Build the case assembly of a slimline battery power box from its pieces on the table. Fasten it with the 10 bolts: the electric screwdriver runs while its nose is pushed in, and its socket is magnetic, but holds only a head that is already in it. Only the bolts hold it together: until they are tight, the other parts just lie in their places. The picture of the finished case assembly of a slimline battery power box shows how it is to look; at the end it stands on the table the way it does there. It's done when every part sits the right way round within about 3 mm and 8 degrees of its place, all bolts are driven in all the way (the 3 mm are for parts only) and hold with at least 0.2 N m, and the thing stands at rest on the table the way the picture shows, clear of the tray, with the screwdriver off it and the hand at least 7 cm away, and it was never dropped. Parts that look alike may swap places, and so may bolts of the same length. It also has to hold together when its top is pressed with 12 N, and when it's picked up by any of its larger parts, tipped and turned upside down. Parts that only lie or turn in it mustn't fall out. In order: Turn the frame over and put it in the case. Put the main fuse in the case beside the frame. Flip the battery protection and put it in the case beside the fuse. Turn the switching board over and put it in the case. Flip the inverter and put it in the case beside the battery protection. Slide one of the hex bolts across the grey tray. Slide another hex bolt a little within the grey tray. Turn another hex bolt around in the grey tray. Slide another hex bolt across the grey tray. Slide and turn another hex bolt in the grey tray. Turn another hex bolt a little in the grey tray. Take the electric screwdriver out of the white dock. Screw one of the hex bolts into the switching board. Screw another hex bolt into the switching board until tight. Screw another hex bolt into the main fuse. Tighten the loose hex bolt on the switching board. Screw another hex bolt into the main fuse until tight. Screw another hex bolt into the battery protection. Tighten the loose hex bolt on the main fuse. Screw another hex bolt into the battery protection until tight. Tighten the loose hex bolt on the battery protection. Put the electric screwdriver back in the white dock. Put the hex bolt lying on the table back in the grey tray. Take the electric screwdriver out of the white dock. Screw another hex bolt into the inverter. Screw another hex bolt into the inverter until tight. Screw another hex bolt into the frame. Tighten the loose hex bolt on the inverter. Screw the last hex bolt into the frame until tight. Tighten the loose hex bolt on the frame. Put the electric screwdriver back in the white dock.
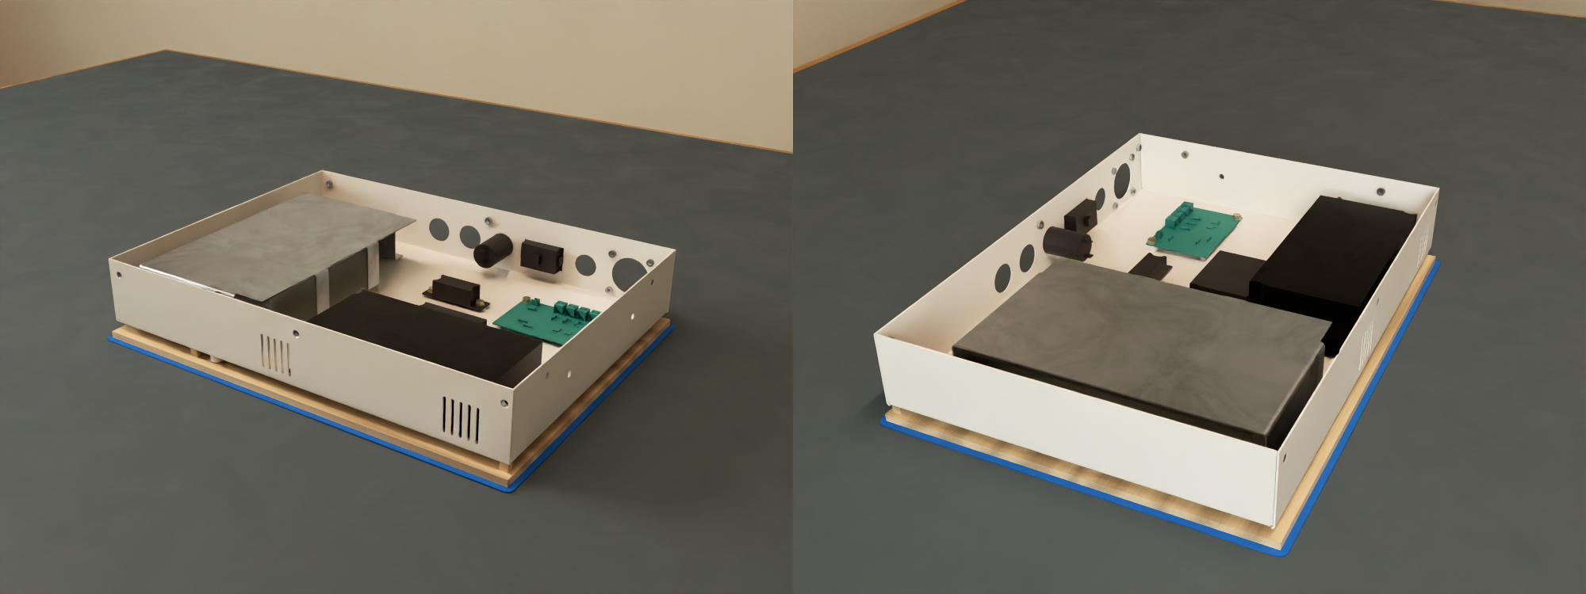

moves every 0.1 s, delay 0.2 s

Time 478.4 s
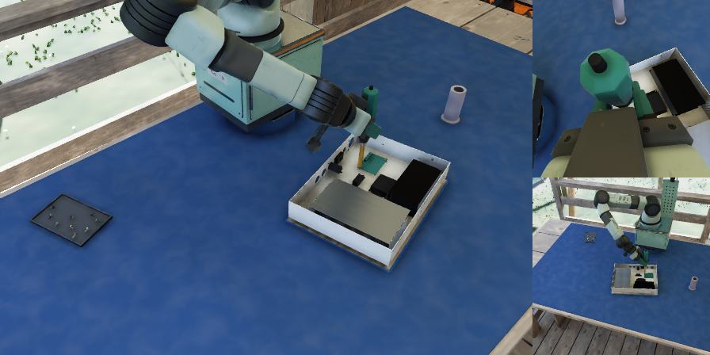C543 R561680483556566550566500425038e461595453

hold
hold
hold
hold
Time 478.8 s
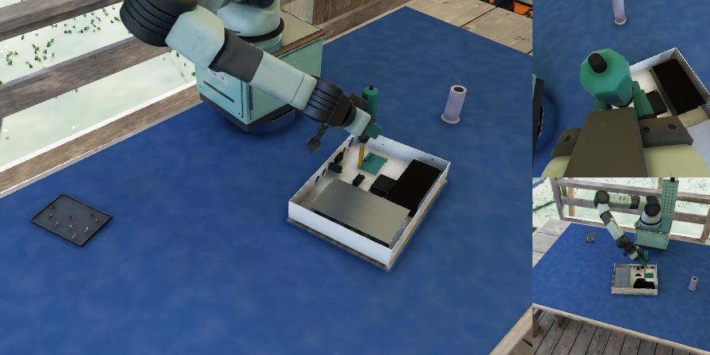C543 R562680483556566550566500425038e461595453

hold
hold
hold
hold
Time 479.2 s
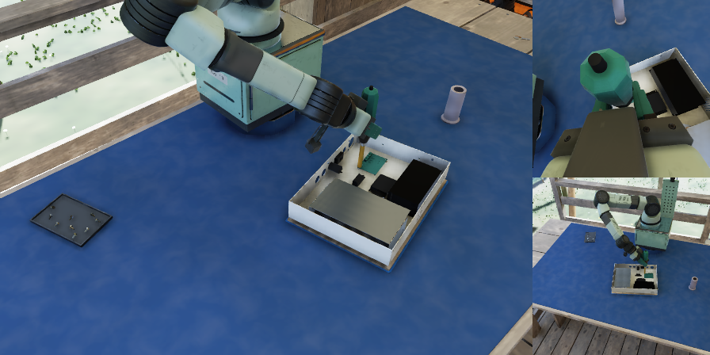C543 R562680483556566550566500425038e461595453

hold
hold
R500500500
R500497500
R499495500
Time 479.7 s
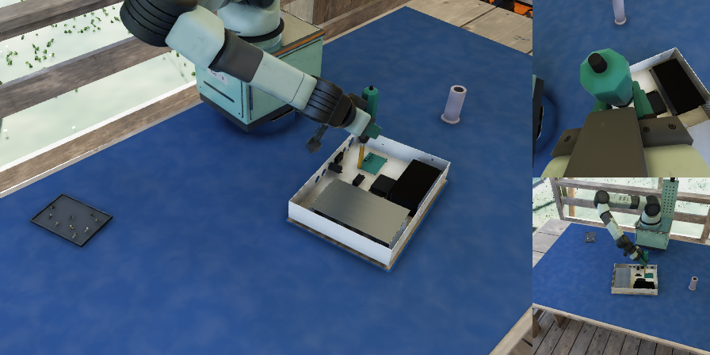C543 R562680483556566550566500425038e461595453

R499492500
R499490499
R500491499
R500494500
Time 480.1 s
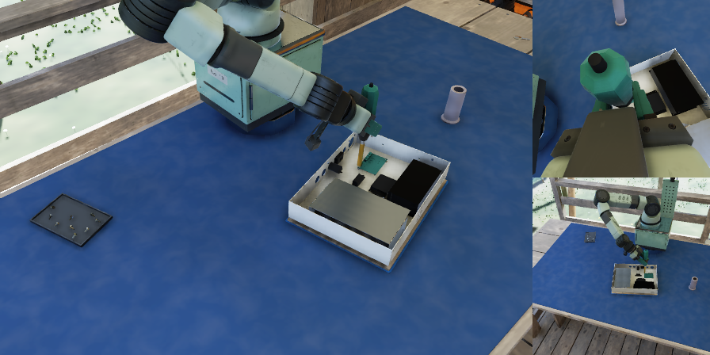C543 R561677483556566550566501425038e461593454

R500497500
hold
hold
hold
hold
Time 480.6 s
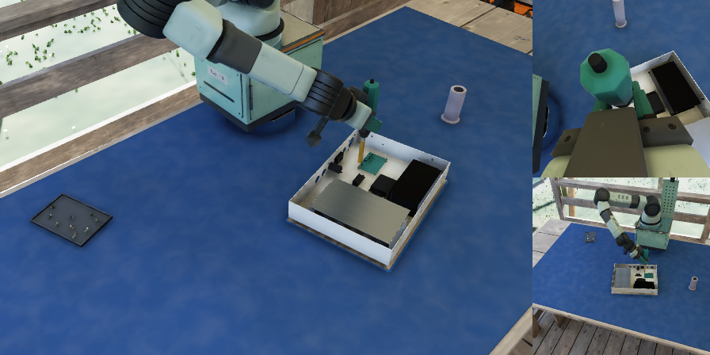C543 R561676483556566550566500425038e461592454

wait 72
R500498500
R500489501497500501500
R500479501494499502500
R498470499490499504500
R494468494486499505500
R487477482484498506500
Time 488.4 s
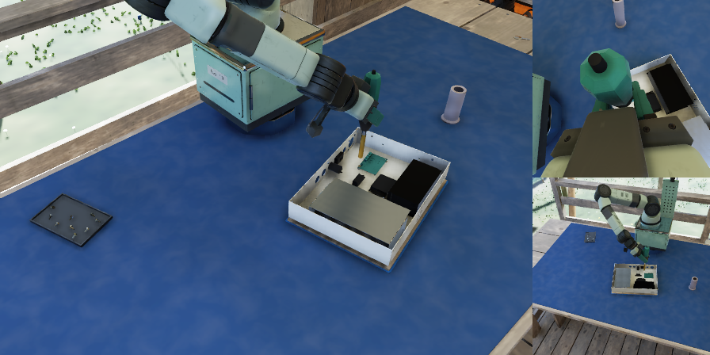C543 R561668483553572544567496426038e463580458

R479490470483498506500
R473500464484499506500
R468505462484500507500
R463507463485500507500
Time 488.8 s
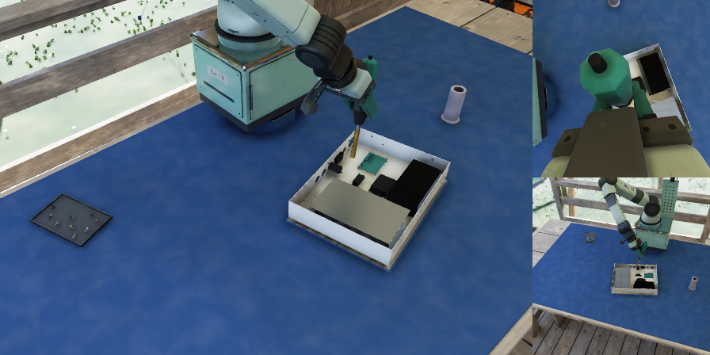C543 R553663472545585526569485430038e464562469

R459507465485499507500
R457507469486499507500
R455508471487500507500
R451509473488500507500
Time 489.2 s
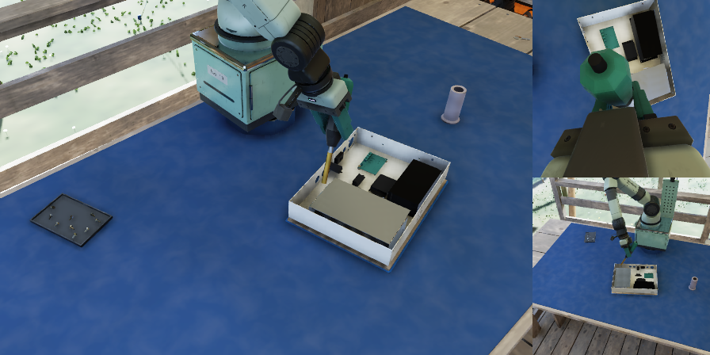C543 R536666458536593507572477435038e462554477

R448508477489500507500
R446507481489501506500
R446507483490500506500
R446508487491500507500
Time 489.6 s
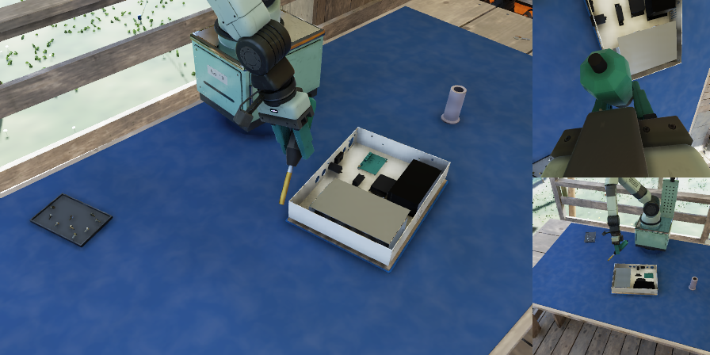C543 R515670448527596491574473439038e460549484

R448509490492500507500
R447508494492500506500
R445508496493500506500
R446506499494500506500
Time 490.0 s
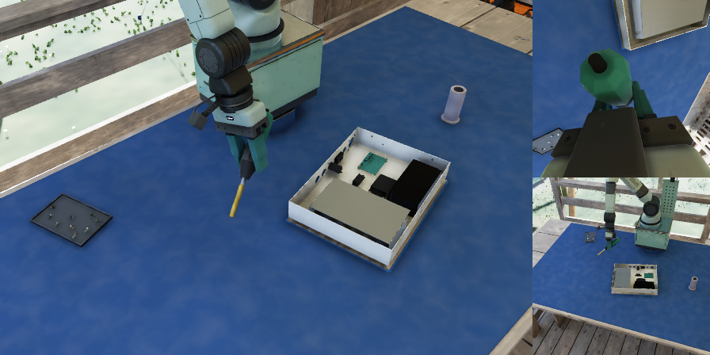C543 R492674443519596478577472442038e460546488

R446504501494500506500
R446503504495500506500
R446503506496500507500
R445503509496500507500
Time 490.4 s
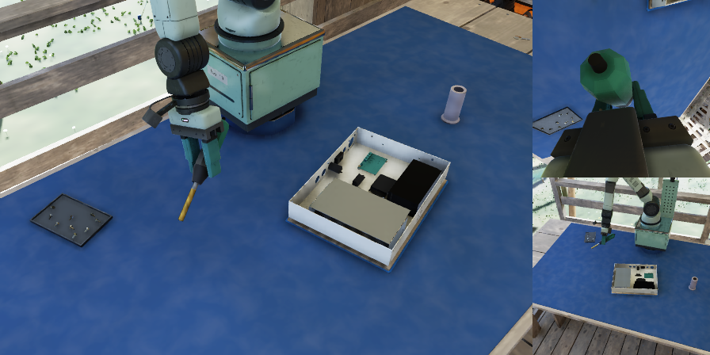C543 R469676443511595470579474445038e463544489

R445503510496500506500
R444505513497500506500
R445506516498500506500
R447509519498499506500
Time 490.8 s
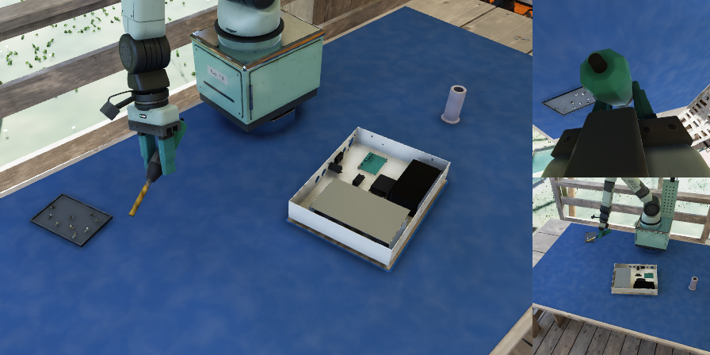C543 R446678447502594465582478447038e460546489

R451515521499499506500
R460525517500499506500
R468534513500499506500
R480535508500499505500
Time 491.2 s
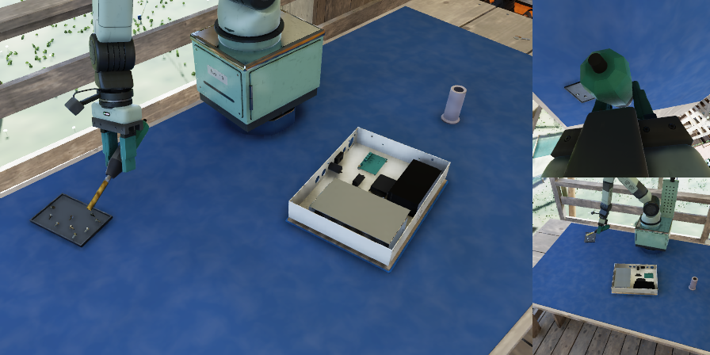C543 R425685455495593463584484448038e451553486

R488533506501499504500
R495526504
R498517501
R500509501
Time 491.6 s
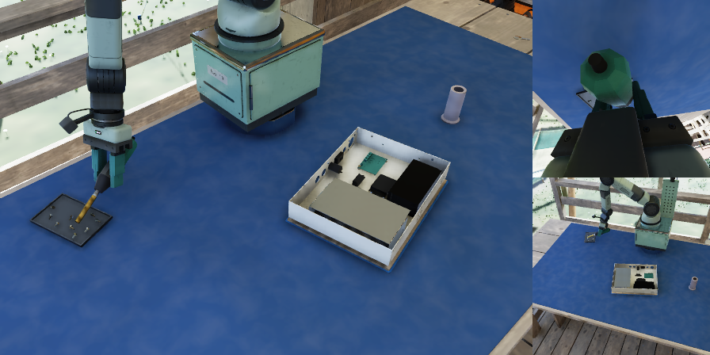C543 R419699458490593463586489450038e447566475

hold
R501500500
hold
hold
hold
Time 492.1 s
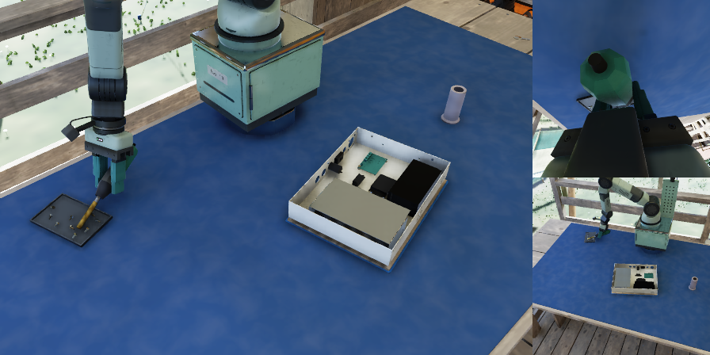C543 R419702458490593464586489450038e446569474

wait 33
R500499500
R499501498
R498503496
R498502496
R498500496
R498499495
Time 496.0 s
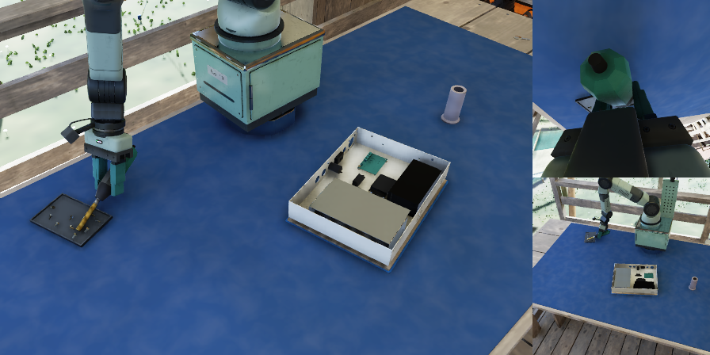C543 R418703457490593464586489449038e446570473

R497499495
R497499496
R498499497
hold
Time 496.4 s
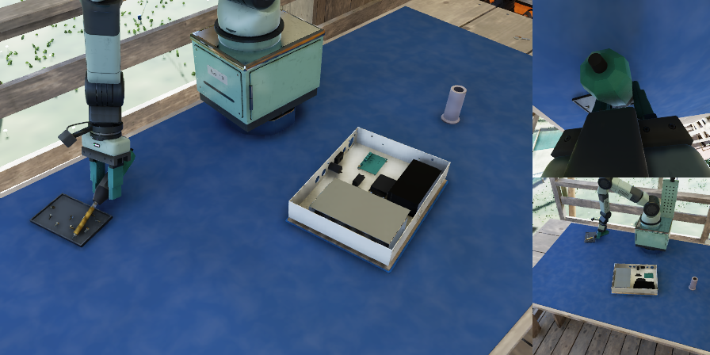C543 R417703455490593464586489450038e446570473

hold
R501499502
R503498505
R504496508
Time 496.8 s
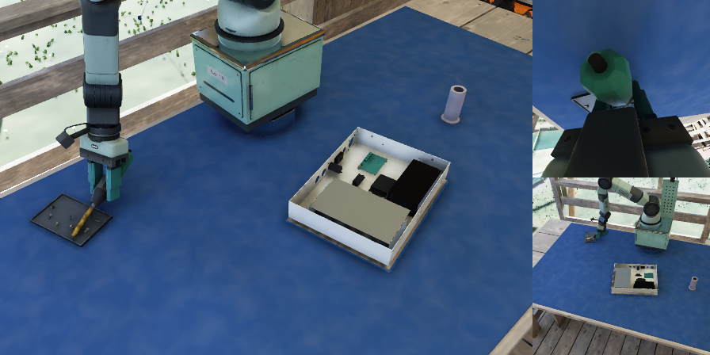C543 R417703454490593464586489449038e446570473

R504494508
hold
R502498501
hold
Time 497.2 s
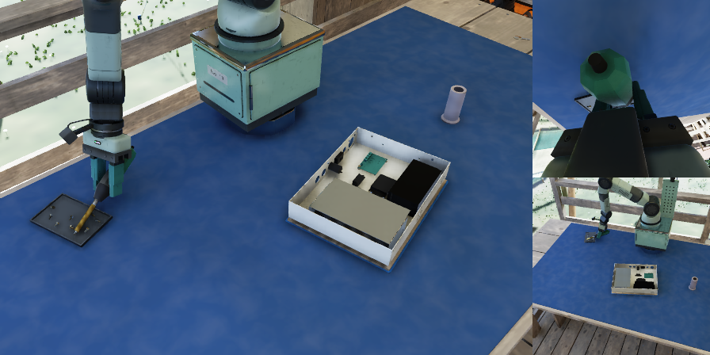C543 R418702457490593464586489449038e447569474

hold
hold
hold
hold
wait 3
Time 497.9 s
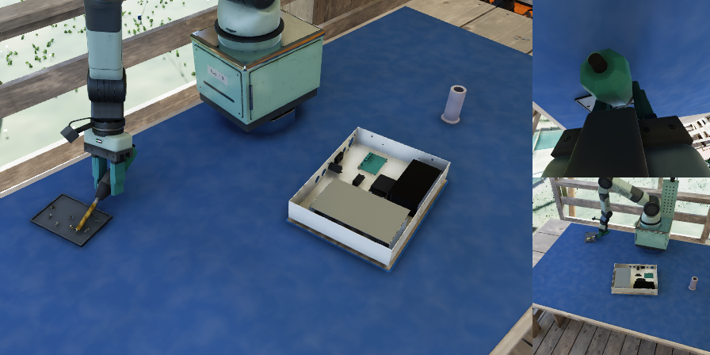C543 R418702457490593464586489450038e447569474

hold
hold
hold
hold
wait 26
